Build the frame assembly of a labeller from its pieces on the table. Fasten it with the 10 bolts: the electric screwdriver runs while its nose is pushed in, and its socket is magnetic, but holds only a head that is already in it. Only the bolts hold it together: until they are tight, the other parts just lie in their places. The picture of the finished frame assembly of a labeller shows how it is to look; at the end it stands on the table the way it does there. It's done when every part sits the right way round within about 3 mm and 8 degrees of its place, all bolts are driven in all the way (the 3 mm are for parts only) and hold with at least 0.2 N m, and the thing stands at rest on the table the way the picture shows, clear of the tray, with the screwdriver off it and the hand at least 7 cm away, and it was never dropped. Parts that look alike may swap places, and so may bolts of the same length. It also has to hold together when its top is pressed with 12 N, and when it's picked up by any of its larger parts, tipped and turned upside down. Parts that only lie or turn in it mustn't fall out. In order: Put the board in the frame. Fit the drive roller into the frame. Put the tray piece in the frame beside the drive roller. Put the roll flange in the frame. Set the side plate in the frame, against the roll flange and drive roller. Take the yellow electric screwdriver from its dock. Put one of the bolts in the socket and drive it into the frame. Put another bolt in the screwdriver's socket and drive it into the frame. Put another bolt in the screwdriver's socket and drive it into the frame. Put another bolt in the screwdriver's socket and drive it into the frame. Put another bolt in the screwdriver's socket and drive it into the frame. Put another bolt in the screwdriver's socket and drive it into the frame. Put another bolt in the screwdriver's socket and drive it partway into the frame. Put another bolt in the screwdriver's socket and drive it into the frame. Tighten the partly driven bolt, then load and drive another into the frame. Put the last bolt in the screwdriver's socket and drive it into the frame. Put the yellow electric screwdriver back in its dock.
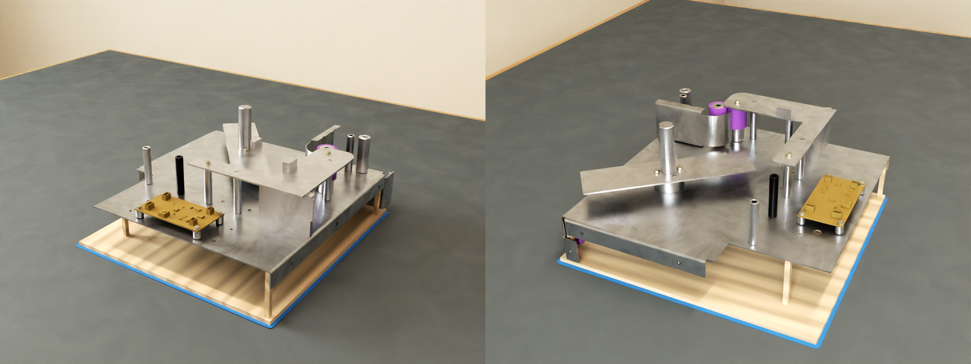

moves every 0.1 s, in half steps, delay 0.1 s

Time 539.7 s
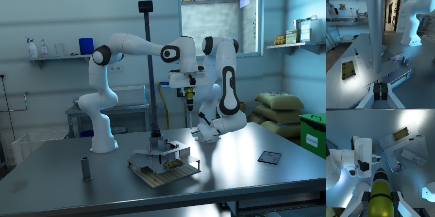C512 R532553557501600497400501491035e422493607 L533607557403523498498500600003e586491618

R501520506
R502520504
R500518502 L500500498498500502500
R498514500 L500500498499500504500
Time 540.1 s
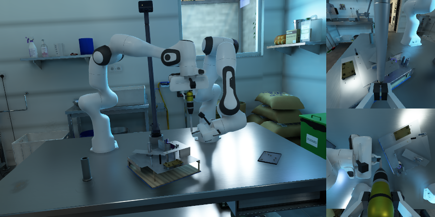C512 R532558558501600497400501491035e422493607 L533607557403523498498500600003e586491618

R498508500 L498498498499500512500
R500510500 L498496500500500520500
L498496500499500526500
R500508500 L498496500499500526500
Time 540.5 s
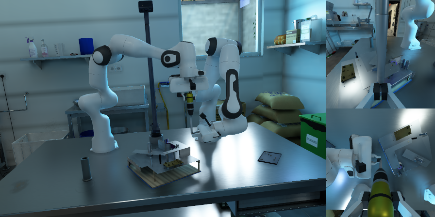C512 R532559558502600497400501491035e422493607 L533607557401513498498500600003e591494615

R500510500 L498496500500500520500
R500514500 L498496502500500514500
R500514500502500500500
R500512500 L500496500500500504500
